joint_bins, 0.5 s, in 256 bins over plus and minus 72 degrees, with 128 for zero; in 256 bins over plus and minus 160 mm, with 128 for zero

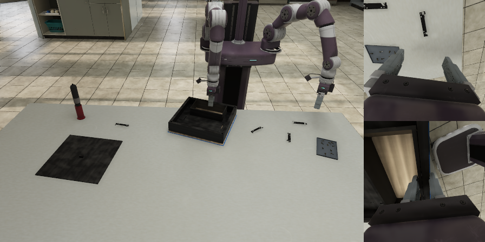R joints -3 34 45 112 0 -11 -74, 297 -174 59, 1 0 -100, -98 21 0, 26. L joints 30 37 24 90 0 29 33, 422 397 156, 0 0 -100, -89 46 0, 94. Torso joints 765. Base. Camera 1697 -275 877, -82 -5 -56, -6 100 0

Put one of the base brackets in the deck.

128 129 128 127 128 128 127 125 128 128 128 128 128 128 128 255 128 128 128 128
